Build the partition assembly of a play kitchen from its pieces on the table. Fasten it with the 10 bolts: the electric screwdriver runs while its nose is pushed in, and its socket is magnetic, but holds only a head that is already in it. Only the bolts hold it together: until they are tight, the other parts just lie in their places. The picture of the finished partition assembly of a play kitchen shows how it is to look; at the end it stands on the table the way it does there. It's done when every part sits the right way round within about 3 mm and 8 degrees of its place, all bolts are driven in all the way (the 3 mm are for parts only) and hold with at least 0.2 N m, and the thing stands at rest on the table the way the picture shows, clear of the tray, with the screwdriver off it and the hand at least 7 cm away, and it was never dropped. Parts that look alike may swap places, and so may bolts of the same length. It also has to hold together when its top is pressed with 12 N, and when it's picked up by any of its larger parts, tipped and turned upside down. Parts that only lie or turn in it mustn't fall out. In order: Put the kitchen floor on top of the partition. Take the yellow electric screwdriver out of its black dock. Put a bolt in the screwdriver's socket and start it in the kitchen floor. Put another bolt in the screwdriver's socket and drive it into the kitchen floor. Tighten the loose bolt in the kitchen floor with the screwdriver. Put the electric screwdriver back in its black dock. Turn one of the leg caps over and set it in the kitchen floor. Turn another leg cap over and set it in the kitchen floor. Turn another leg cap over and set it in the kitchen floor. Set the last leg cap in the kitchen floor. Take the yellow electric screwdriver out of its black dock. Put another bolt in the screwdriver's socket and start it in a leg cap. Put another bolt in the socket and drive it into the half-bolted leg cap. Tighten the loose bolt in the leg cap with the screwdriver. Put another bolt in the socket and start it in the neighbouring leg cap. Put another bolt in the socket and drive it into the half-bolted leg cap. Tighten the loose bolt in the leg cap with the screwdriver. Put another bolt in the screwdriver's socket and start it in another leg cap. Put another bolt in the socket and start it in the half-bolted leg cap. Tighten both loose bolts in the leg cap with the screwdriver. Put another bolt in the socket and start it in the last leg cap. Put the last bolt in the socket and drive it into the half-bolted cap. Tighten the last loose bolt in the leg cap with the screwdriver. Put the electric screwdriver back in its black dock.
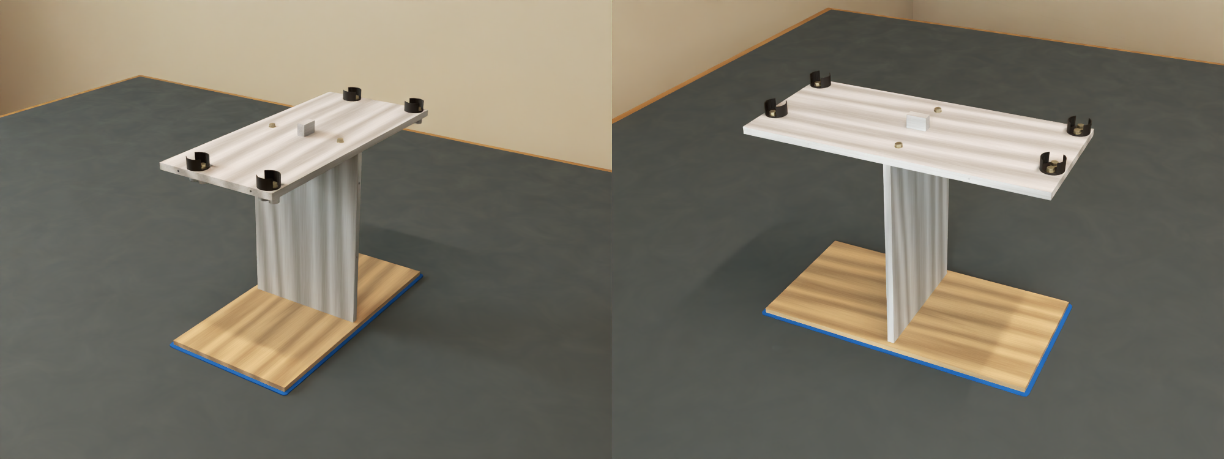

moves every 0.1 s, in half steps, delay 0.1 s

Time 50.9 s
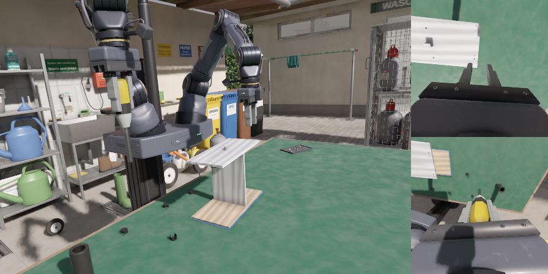C513 R454518403500600500462500407033e423441474 L539548489501600500554500584032e528450557

B503530500
B502515500
hold
hold
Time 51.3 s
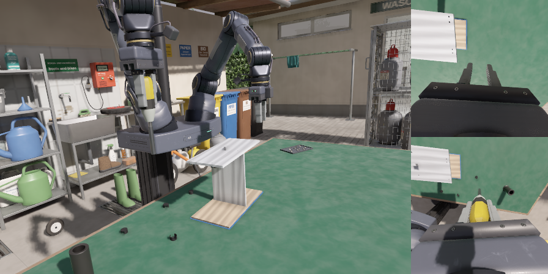C513 R461518410500600500462500407033e428441480 L546548497501600500554500584032e534450563

hold
hold
hold
hold
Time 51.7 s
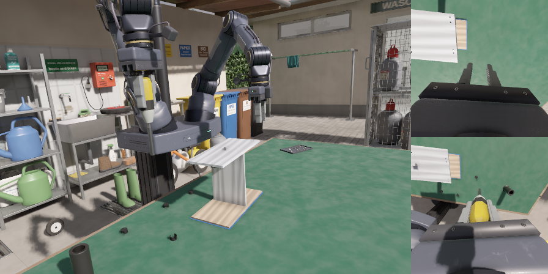C513 R461518410500600500462501407033e428441479 L545548496501600500554500584032e534450563

hold
hold
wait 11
L504502509
L516508524
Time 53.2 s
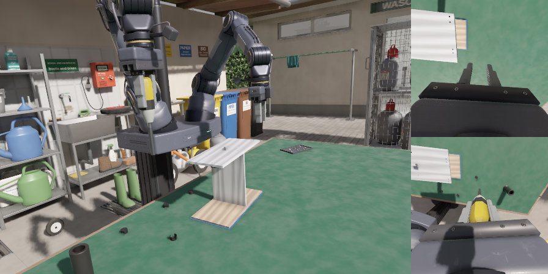C513 R461518410500600500462501407033e428441479 L545548496501600500554500584032e534450563

L531516544
L547522563
L558526578500502500500
L561530587
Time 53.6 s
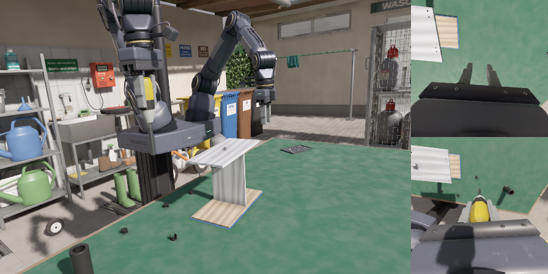C513 R461518410500600501462501407033e428441479 L555553508501600500554500584032e538449570

L565534592500502500500
L565534590500502500500
L564532588
L567530590500502500500
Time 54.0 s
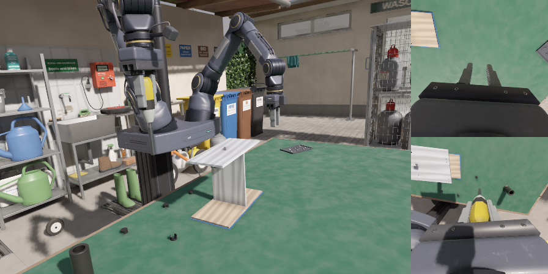C513 R461518410500600501462501407033e428441479 L568560526501600500555500583032e544449579

L569532591500504500500
L570534588
L570534586500502500500
L566532588500502500500
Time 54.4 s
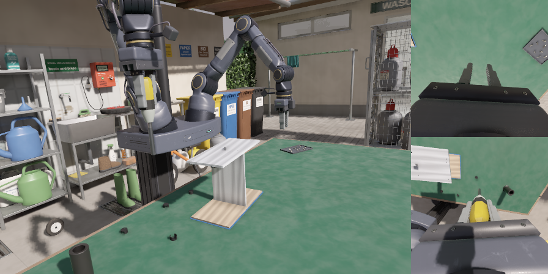C513 R461518410500600500462501407033e428441479 L583567544500600500557500582032e551453588

L565532590499502498500
L565534590499502498500
L564536588500504500478
L566538588
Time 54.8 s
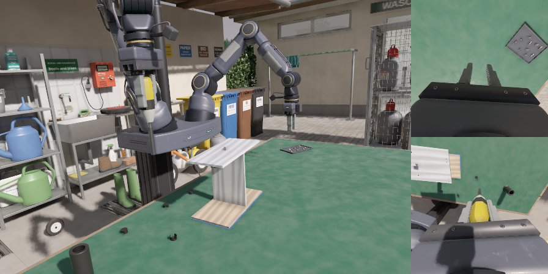C513 R461518410500600500462501407033e428441479 L597575563500600500559500581032e557458597

L565540586500502500500
L560540584499502498500
L557542583499502498500
L557544583500502500500e533554543
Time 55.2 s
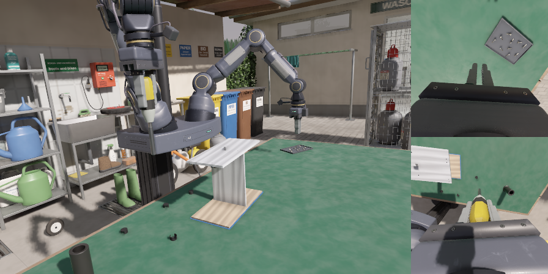C513 R461518410500600500462501407033e428441479 L610584581501600499560500580010e564467605

L555546577500502500500
L549548567
L536550550
L517544526
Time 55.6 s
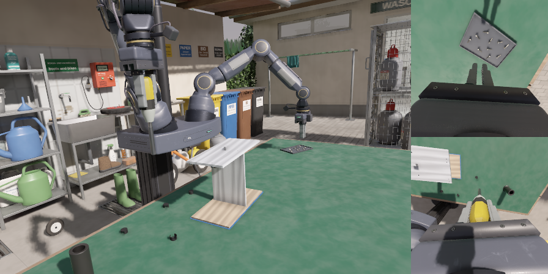C513 R461518410500600500462500407033e428442479 L620594595500600499561501579010e570478612

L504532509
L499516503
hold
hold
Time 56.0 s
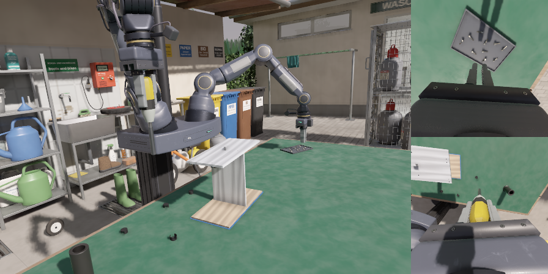C513 R461518410500600500462500407033e428442479 L621599596500600499561500579010e572482612

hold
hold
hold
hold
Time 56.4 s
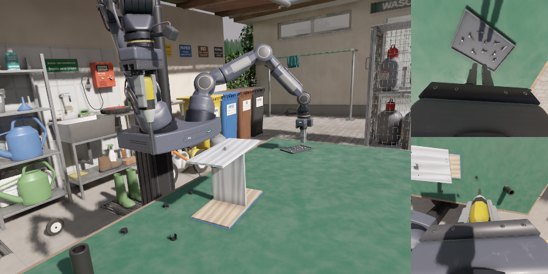C513 R461518410500600500462500407033e428442479 L621599596500600499561500579010e572482612

hold
hold
L498498501
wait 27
L494500502500496500500
L484500504500486500500
L475500508501472497500
L470500510501454497500
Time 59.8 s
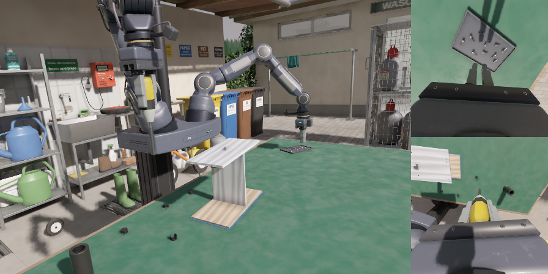C513 R461518410500600500462500407033e428442479 L619599596501600500555500583010e571480612

L468498511499442498500
L465498514499434498500
L467500514498432496500
L470502510498440496500
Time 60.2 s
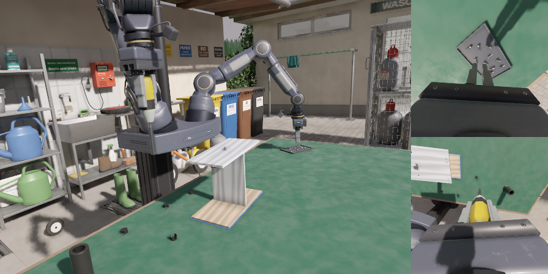C513 R461518410500600500462500407033e428442479 L613599598503600500515499599010e569475609

L474508506499452498500
L483514505500468500500
L491520504500482500500
L495520504
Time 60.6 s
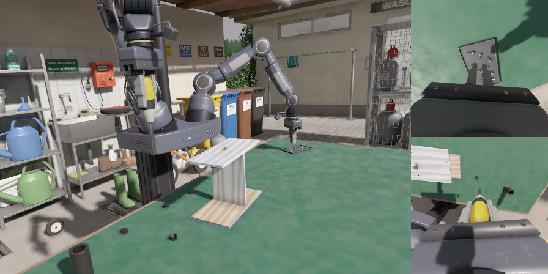C513 R461518410500600500462500407033e428442479 L608601599504600501484500599010e569475606

L497516503
hold
L500500500
hold
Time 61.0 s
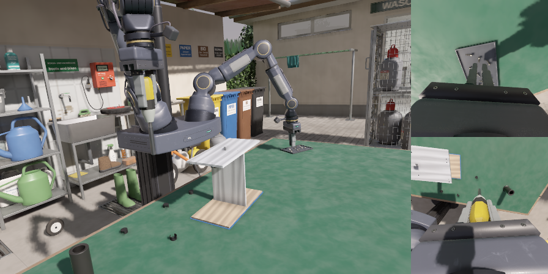C513 R461518410500600500462500407033e428442479 L608604600504600501483500598010e570477606

hold
hold
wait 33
L498504501500498500500
L497512499500496500500
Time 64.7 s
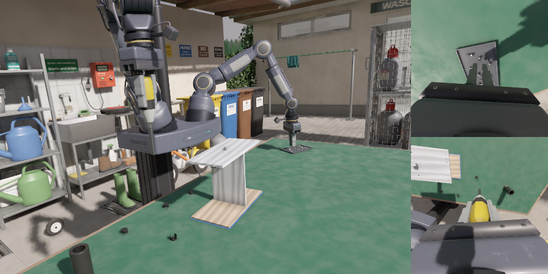C513 R461518410500600500462500407033e428442479 L608604600504600501482500598010e570477605

L497518499499496498500
L497518499
L498516501500498500500
L500512500
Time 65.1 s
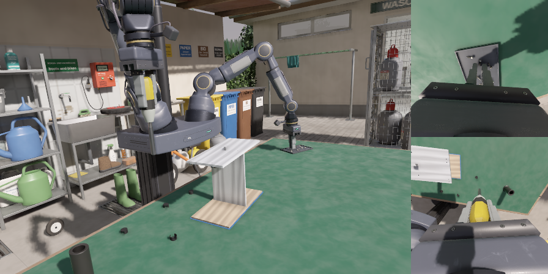C513 R461518410500600500462500407033e428442479 L608608599504600501480500598010e571480605

L499510503
L501506502
hold
hold
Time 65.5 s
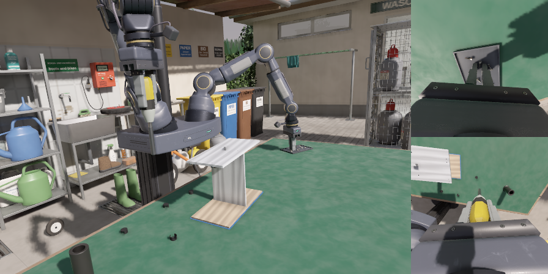C513 R461518410500600500462500407033e428442479 L608610599504600501480500598011e572481604

L498500501500500500490
hold
hold
hold
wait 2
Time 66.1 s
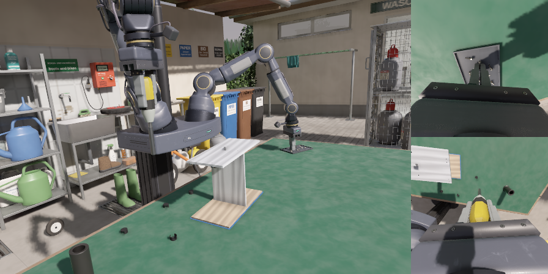C513 R461518410500600500462500407033e428442479 L608610599504600501480500598002e572481604

hold
hold
hold
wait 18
R506496510 L498492501
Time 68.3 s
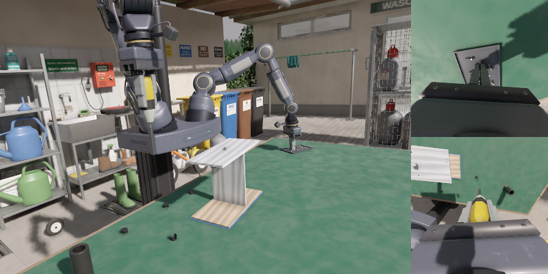C513 R461518410500600500462500407033e428442479 L608610599504600501480500598002e572481604

R521496526 L498482501
R540494544500498500500 L496468495
R555492562500496500500 L490456487496498502500
R564490573500494500500 L478448468489492505500
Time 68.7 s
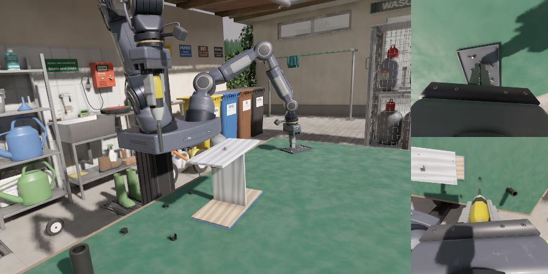C513 R468517418500600500463500407033e428440483 L607604598504600500479501598002e570476604

R569486580500490500500 L464446448480484508500
R571486579502490499500 L454452434472478511500
R574486582502488499500 L451458427466474516500
R575486584500488500500 L452462424463470520500
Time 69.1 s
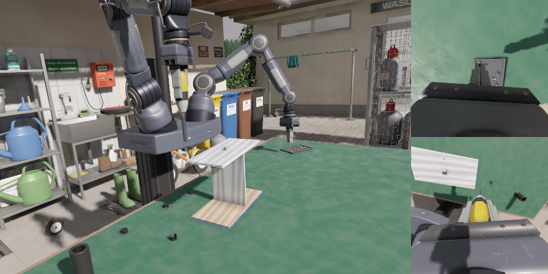C513 R484515434500600501470500405033e428438487 L599594585497598482465516592002e565469610

R577486583500488500500 L451464423461470522500
R577488583500488500500 L449464422462472524500e494506554
R574490582502488499500 L449466422463472526500
R575488584501490497500 L449466423464474528500
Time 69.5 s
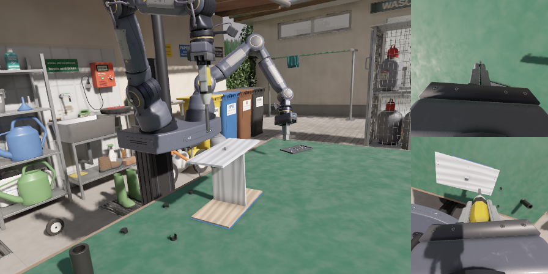C513 R500513452499600500479500402033e432437487 L589587569488589456443530576002e563469620

R578488585499488498500 L446466420464474530500
R578488585500488500500 L444464421465476531500
R574490580500488500500 L445462423465478531500
R572492581502488499500 L447460422466480533500
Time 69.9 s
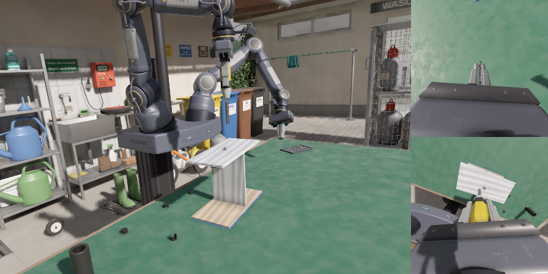C513 R517511470499600500487500401033e442438487 L578579552480571433424532556002e564473627

R572490581502490499500 L449462423469482534500
R572492581500490500500 L449462423469482536500
R571494579499488498500 L451460427470484538500
R574496580499488498500 L448456426469486541500
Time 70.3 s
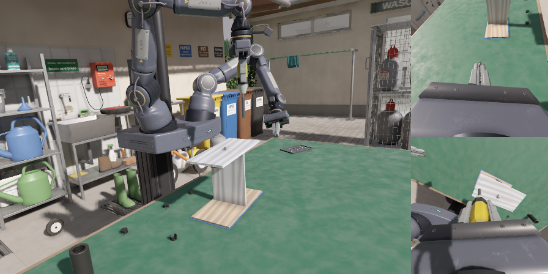C513 R533510487499600500495500400033e455440489 L568571536474548416410520540002e567483632

R575498578500488500500 L452458424470488538500
R572502577500490500500 L455456426472492533500
R567506574501492497500 L455454427479494528500
R551512557501494497500 L464456439486496519500
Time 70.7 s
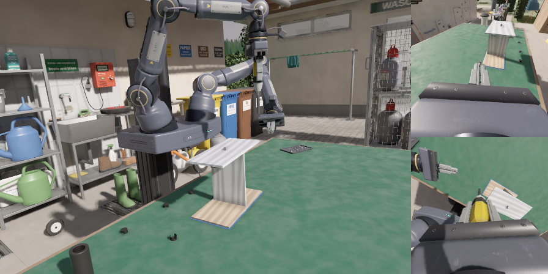C513 R548511503499600500502500400033e471444494 L559562521471524407405504531002e571495632

R535520540 L472460451493498509500
R518524518 L483468468
R505524507 L489474479500500500500
R497516499 L493484488
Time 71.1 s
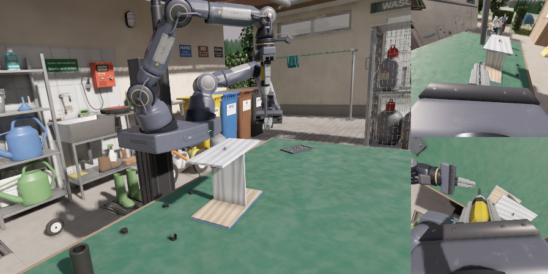C513 R554516508500600500504500400033e477447496 L555556513471520407405501530002e572496629

hold
hold
hold
hold
L497498499
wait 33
R496498502
R499500507
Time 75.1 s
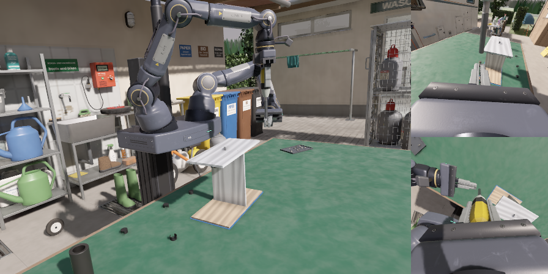C513 R554517508500600500504500400033e477447496 L555555512471520407405500530002e572496629

R503502514
R505506517
R502510516
R500508511
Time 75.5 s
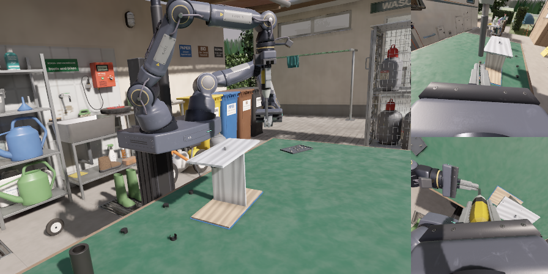C513 R555519511500600500504500400033e479448497 L555555512471520407405500530002e572496629

R498506505
R499504503
R498502501
hold
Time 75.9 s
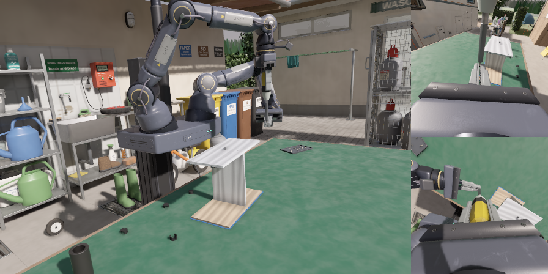C513 R555521512500600500504500400033e479448498 L555555512471520407405500530002e572496629

hold
L496496500
L496496500498500501500
hold
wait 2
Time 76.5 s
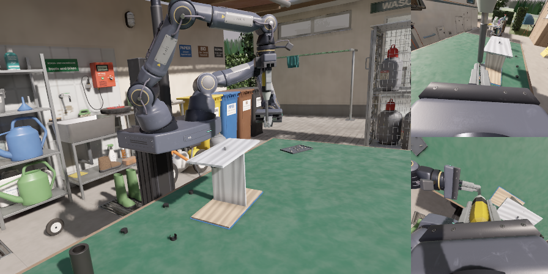C513 R555521512500600500504500400033e479448498 L555555512471520406405500530002e572496629

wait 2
R497500499500502500500
R498500501500518500500
R498498501500538500500
R497498499500554500500
R497498499499564498500 L498496501
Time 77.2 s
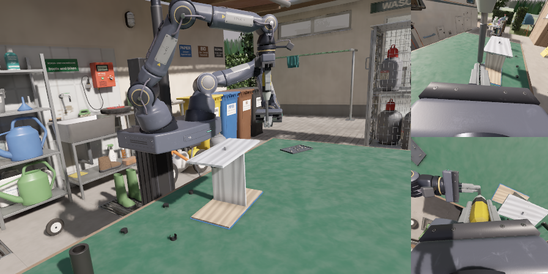C513 R556520512499600500480500402033e480448499 L555555512471520406405500530002e572496629

R494500496499568498500
R492500497500566500500
R493500499500564500500
R494498502500556500500
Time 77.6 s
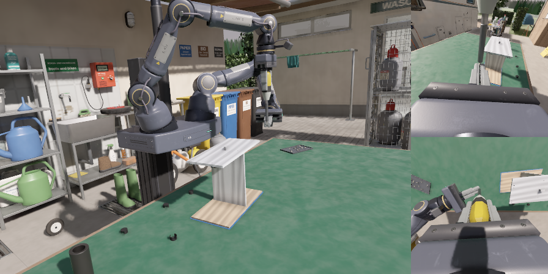C513 R555521512500600500437500422033e479446502 L555555512471520406405500530001e572496629

R496498502500546500500
R496498502500530500500
R497500499500506500500
R497500499500480500500
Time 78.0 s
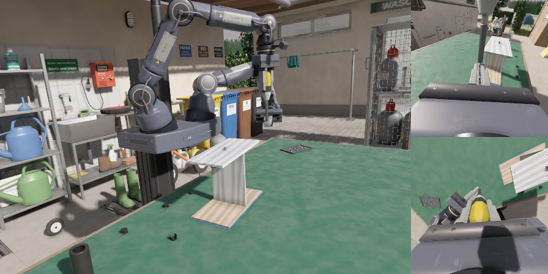C513 R555521512500600500422500438033e478445504 L555555512471520406405500530002e572496629

R497500499500450500500
R497500499500428500500
R497500499500420500500
R497498499500428500500
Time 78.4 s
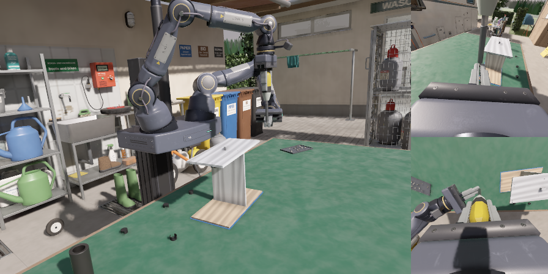C513 R555521512500600500456500410033e479447501 L555555512471519406405500530001e572496629

R496496500500472500500
R496496500500512500500
R496496502500494500500e503506492
R498498501500452500500
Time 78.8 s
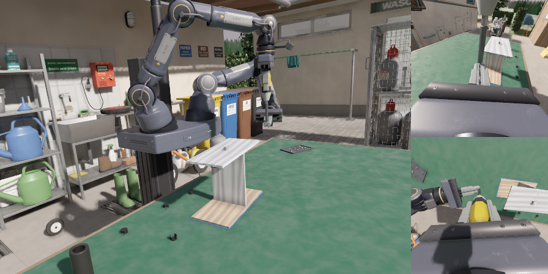C513 R555521512500600500469500405033e479447500 L555555512470519406405500530002e572496629

R498498501500428500500
R498496501500426500500
R496498502500432500500
R497498499502444499500
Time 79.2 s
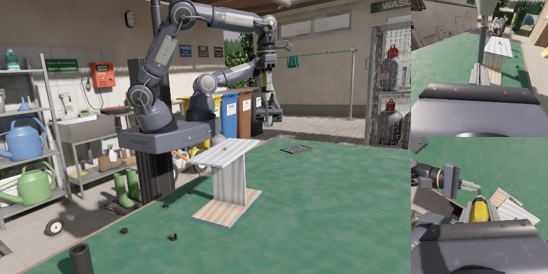C513 R556521512499600500519500402033e480449496 L555555512471519406405500530002e572496629

R497498499502484499500
R496498500500524500500
R496498502499536498500
R496498502500530500500
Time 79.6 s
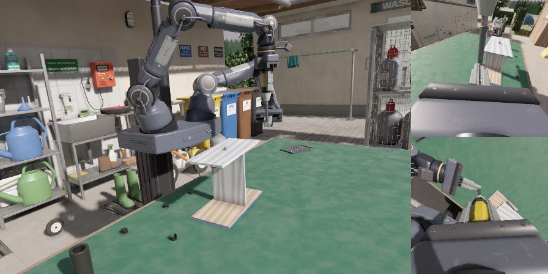C513 R555521512500600500515500401033e479449496 L555555512471519406405500530002e572496629

R496498500500518500500
hold
hold
hold
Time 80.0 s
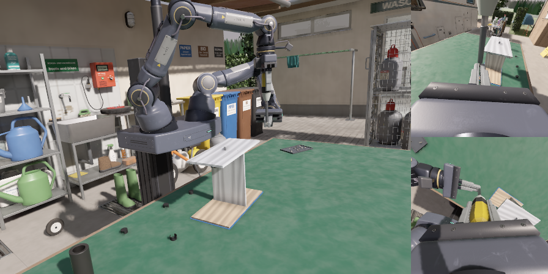C513 R555521512500600500508500400033e479448497 L555555512471520406405500530002e572496629

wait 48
L497498499500500500514
L497498499500500500508
hold
hold
hold
hold
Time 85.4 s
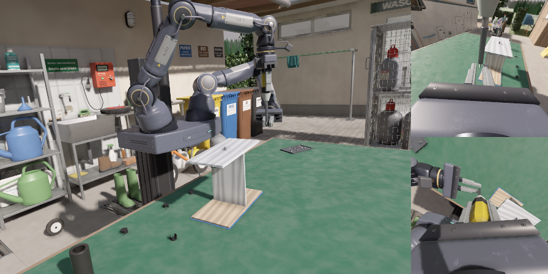C513 R555521512500600500508500400033e479448497 L555555512470520406405500530010e572496629

R497488499 L499502507
R497476499 L504504520
R491466493500502500500 L511508539500502494500
R478460483500504500500 L519516557501504482500
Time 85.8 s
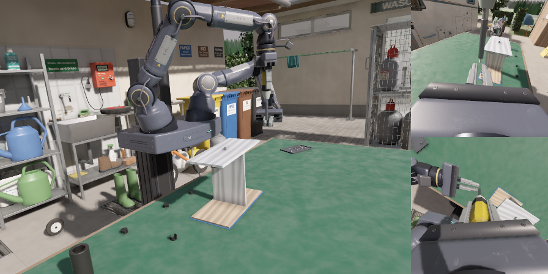C513 R555518512499600500507500400033e478448497 L557556516470520407405502531010e571495631

R459462463500510500500 L526522569504508466500
R435468442500518500500 L531524572505512448500
R423476428500526500500 L532524569504518436500
R421482426500528500500 L529524562506524431500
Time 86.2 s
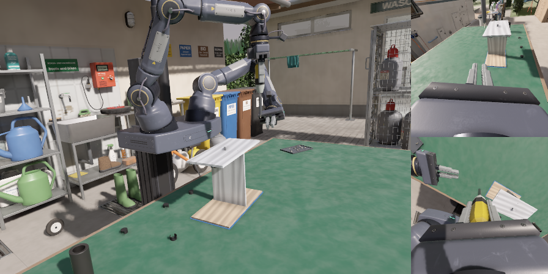C513 R544512501500600500495500400033e466442493 L563561531472532410414532539010e566487637

R421490426500530500500 L527524556506528429500
R418494425500530500500 L526522552506530431500
R415498424500530500500 L529524555507534432500
R414502427500530500500 L530524557508536434500
